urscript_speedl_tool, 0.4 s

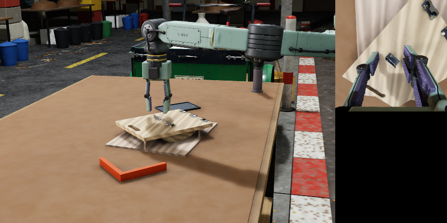R -40 403 1447, 0 100 0, 97 0 -25, 46. Base. Camera 483, -1 28 96, 100 2 0

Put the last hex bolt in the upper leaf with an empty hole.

speedl(in_tool([-0.002, 0.002, -0.003, 0.00, 0.00, 0.00]), a=5)
rq_move(132)
set_base([0.000, 0.000, 0.000])
